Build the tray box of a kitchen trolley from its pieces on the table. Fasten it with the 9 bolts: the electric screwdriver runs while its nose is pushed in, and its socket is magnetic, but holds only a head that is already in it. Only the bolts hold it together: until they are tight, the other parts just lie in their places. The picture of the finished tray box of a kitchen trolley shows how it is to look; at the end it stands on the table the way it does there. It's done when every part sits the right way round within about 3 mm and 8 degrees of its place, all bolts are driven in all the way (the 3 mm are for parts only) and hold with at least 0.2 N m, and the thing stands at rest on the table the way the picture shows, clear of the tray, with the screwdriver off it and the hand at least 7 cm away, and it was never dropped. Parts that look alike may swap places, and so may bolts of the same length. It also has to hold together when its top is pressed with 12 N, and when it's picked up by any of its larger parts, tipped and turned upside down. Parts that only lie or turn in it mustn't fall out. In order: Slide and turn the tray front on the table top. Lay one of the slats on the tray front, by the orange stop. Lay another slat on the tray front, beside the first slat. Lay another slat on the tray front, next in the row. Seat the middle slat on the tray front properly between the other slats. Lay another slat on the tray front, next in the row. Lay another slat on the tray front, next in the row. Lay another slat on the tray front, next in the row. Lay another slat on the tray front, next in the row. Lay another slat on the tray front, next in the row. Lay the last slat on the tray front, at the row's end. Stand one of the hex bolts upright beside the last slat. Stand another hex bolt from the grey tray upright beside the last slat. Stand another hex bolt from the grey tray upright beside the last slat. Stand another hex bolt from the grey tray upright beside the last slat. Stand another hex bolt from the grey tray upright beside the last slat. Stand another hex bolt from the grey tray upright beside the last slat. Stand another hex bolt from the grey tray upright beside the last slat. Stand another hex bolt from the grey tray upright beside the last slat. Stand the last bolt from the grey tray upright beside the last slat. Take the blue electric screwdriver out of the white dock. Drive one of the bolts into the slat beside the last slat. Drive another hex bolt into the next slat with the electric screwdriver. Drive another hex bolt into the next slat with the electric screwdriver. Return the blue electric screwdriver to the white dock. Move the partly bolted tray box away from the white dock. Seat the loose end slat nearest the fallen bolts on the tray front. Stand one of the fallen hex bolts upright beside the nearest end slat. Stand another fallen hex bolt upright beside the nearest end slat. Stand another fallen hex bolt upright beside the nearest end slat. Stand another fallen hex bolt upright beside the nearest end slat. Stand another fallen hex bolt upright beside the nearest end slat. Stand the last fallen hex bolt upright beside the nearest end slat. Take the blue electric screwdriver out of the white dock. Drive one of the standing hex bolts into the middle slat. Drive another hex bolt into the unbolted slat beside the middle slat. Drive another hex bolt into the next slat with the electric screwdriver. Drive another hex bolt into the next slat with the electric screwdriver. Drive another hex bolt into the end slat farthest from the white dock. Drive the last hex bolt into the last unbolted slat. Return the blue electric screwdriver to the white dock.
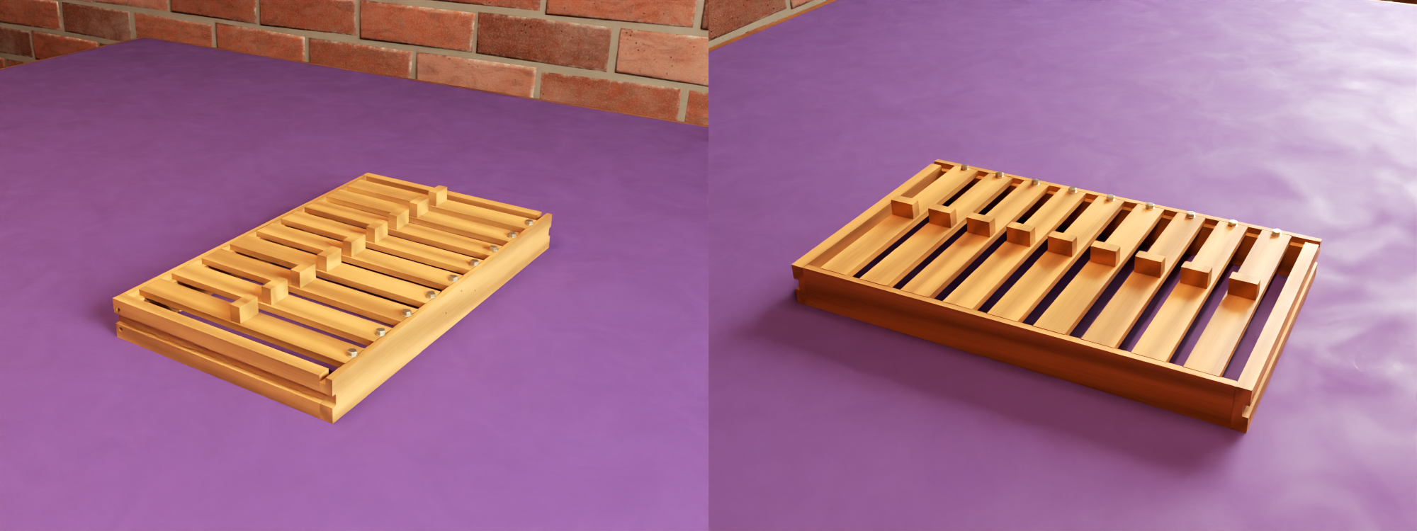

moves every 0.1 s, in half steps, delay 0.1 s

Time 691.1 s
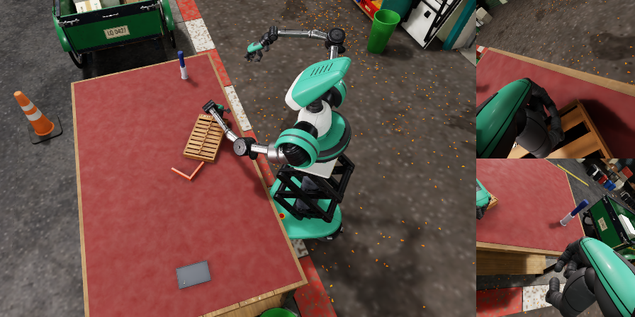C555 R519830648500600500402500521002t518534606i518559608m506543574r490540566l479539559e626782633 L469889588502600493474494404000t518462606i519449608m506457571r490459563l479460557e506841500

Lt500502500
L500498500500500500500t500499500i499497501
Lt500499500
hold
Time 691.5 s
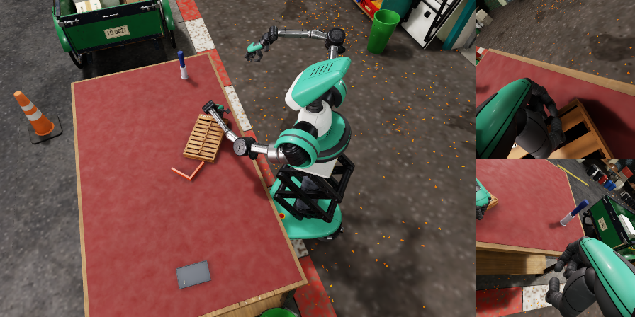C555 R519830648500600500402500521002t518534606i518559608m506543574r490540566l479539559e626782633 L469889588503600494474495404000t518464606i519446608m506457571r490459563l479460557e506840500

hold
hold
hold
Li500500499
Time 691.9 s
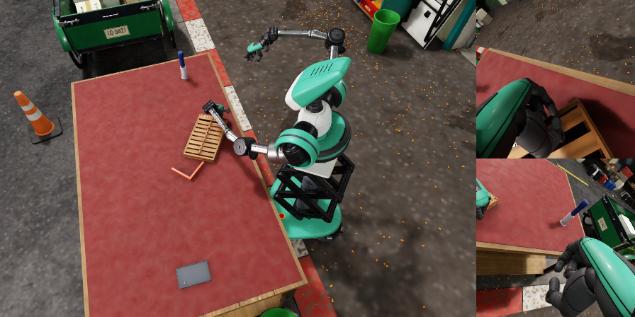C555 R519830648500600500402500521002t518534606i518559608m506543574r490540566l479539559e626782633 L469889588503600494474495404000t518463607i519445608m506457571r490459563l479460557e506840500

hold
Li500498500m500500501r500500501
L500496500m500500502r500500502l500500501
L500490500m500500502l500500502
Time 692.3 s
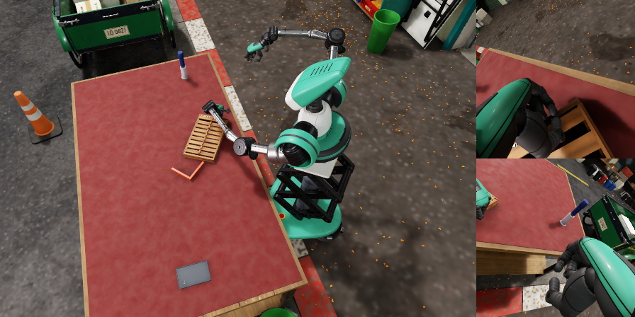C555 R519830648500600500402500521002t518534606i518559608m506543574r490540566l479539559e626782633 L469889588503600494474495404000t518463607i519445607m506457571r490460563l479460557e506840500

L498482501m500500502r500500502
L492468502t500503500i500497500
L484446505l500501501
L478438506t500502500
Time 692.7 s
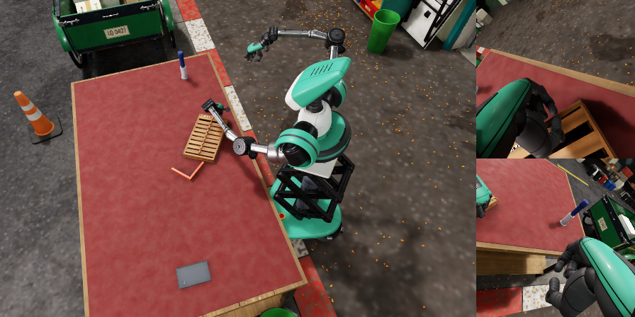C555 R519830648500600500402500521002t518534606i518559608m506543574r490540566l479539559e626782633 L468885588503600494474495404000t518464606i519443608m506457574r490460566l478460559e505839501

L480446505i499499500
L489464504l501500500
L497482502
hold
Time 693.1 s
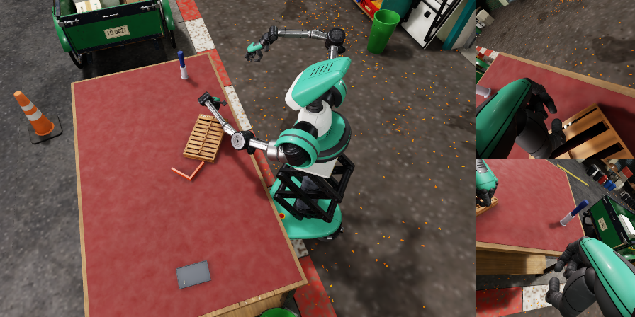C555 R519830648500600500402500521002t518534606i518559608m506543574r490540566l479539559e626782633 L464874589503600494474495404002t518466606i518440608m506457574r490460566l478461560e503832504

hold
hold
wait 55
B499501499
B494505496
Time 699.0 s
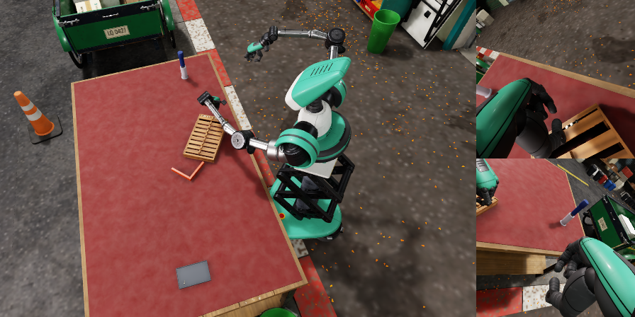C555 R519830648500600500402500521002t518534606i518559608m506543574r490540566l479539559e626782633 L464874590503600494474495404002t518466606i518440608m506457574r490460566l479461560e503831504

B486511490
B477518483
B469525477
B462530472
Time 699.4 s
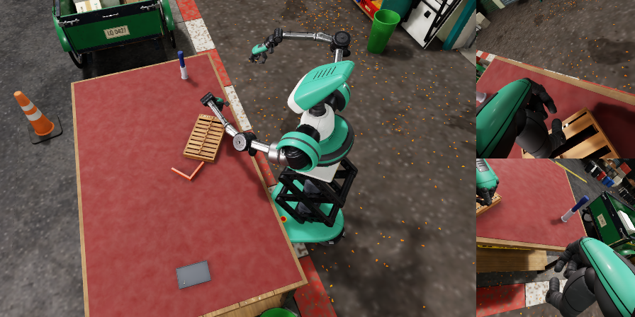C555 R528830643500600499403500524002t518534606i518559608m506543574r490540566l479539559e633782625 L471874587503600493470494405002t518466606i518440608m506457574r490460566l479461560e506831500

B457534468
B455537466
B454538465
B454538466
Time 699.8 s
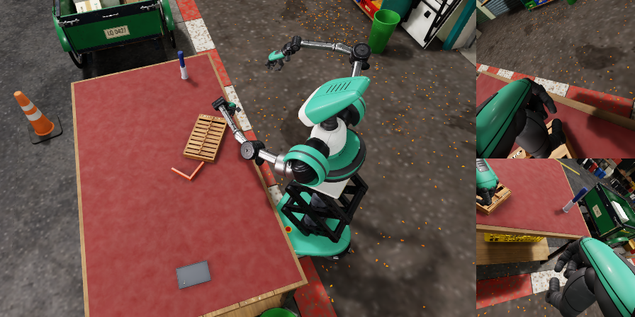C555 R554830624500600500406500535002t518534606i518559608m506543574r490540566l479539559e658782593 L491873575502600493460495409002t518466606i518440608m506457574r490460566l479461560e517831484

B457536468
B461532471
B467526475
B474520480
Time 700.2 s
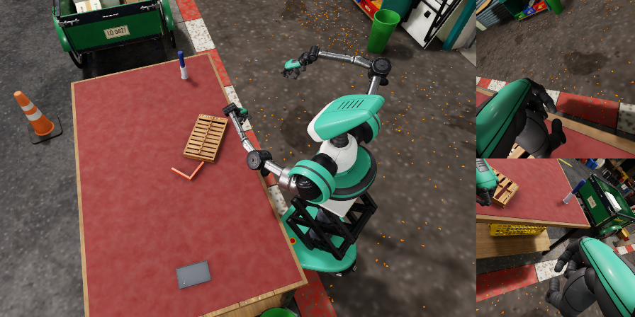C555 R571829609500600500409500542002t518534606i518559608m506543574r490540566l479539559e670782573 L504873564501600494453495412002t518466606i518440608m506457574r490460566l479461560e522831474

B483514487
B492507494
hold
hold
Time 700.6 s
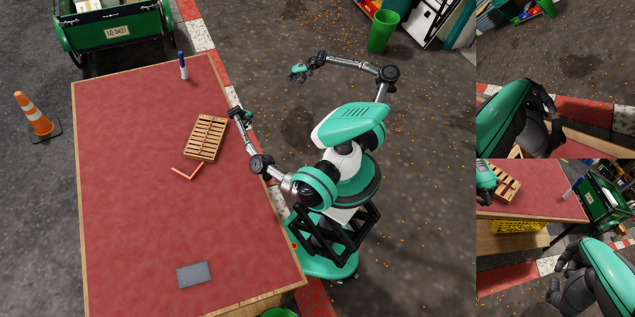C555 R577829602500600500411500545002t518534606i518559608m506543574r490540566l479539559e677783561 L509873560501600494450495414002t518466606i518440608m506457574r490460566l479461560e525831468

hold
hold
hold
hold
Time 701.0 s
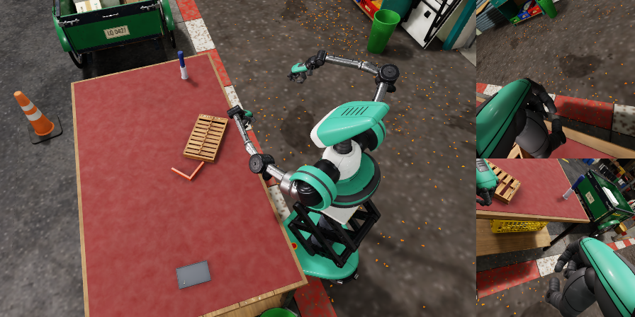C555 R577829603500600500411500545002t518534606i518559608m506543574r490540566l479539559e677783561 L509873561501600493450495414002t518466606i518440608m506457574r490460566l479461560e525831468

hold
hold
hold
hold
